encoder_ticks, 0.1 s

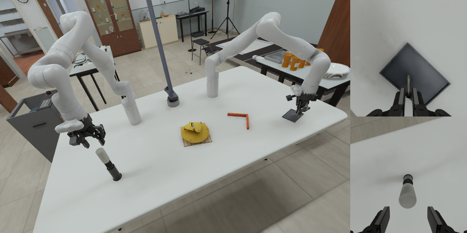R joints -27 21 -4 86 2 73 7, 473 -512 277, 0 0 -100, -26 -96 0, 60. L joints -19 54 21 74 -20 56 -15, 574 624 50, 0 1 -100, -85 53 0, 11. Camera 1062 -295 749, -75 20 -63, 36 92 -14
1741,2291,1997,3025,2070,2877,2128,60,1832,2658,2289,2885,1818,2690,1880,11

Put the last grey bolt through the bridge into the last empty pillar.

1741,2291,1997,3025,2070,2877,2128,60,1820,2652,2261,2890,1843,2682,1971,0
